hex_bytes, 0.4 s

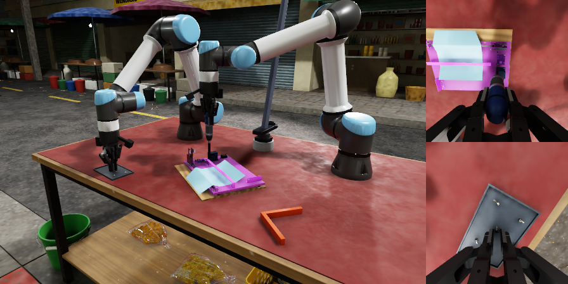R -400 451 1082, 0 100 0, -23 0 -97, 12. L -15 276 1148, 0 100 -1, -41 1 91, 29. Camera 482, 0 31 95, 100 0 0

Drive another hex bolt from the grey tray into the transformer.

8118007BA80583B800DB37FA7FD803800800800FFF
